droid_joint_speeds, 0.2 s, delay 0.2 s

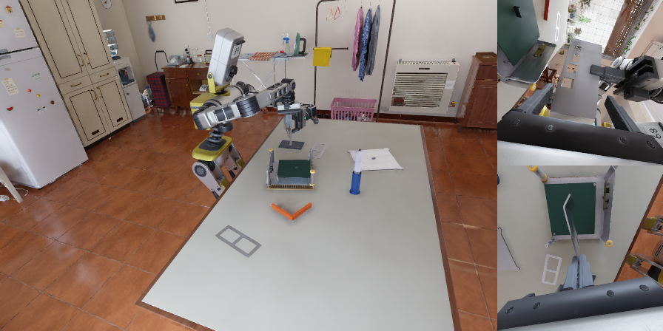R joints 110 14 -95 90 -70 91 -40, 417 -2 262, 0 0 -100, -90 -43 0, 1. L joints 50 44 -53 90 -31 74 6, 403 69 237, -34 -94 -1, 0 -1 100, 97. Torso joints 367. Base. Camera 818 -1332 873, -38 77 -52, 92 39 -9

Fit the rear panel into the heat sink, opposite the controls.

[-0.19, 0.03, -0.12, -0.54, -0.17, -0.06, -0.34, 1.00, 0.22, 0.29, 0.11, 0.03, -0.40, 0.34, -0.46, 0.12, 0.000, 0.000, 0.000, 0.00]
